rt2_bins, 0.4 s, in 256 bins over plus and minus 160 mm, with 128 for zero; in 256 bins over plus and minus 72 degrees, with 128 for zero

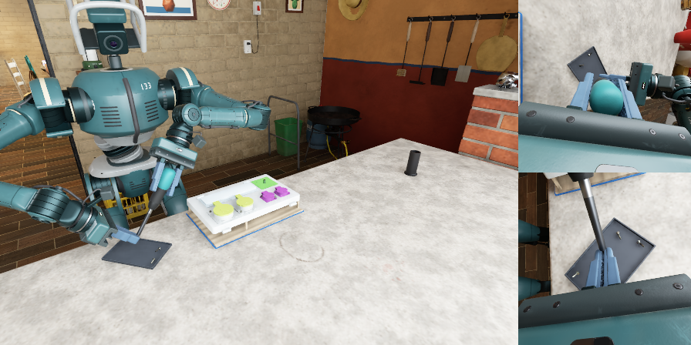R 466 -126 50, -1 69 -73, 100 2 1, 2. L 473 -33 167, 35 -56 -75, -8 -82 57, 34. Base. Camera 1163 -209 530, -74 51 -43, 57 82 -1

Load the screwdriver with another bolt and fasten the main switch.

0 128 128 128 129 128 128 216 128 128 128 128 128 128 254 128 128 128
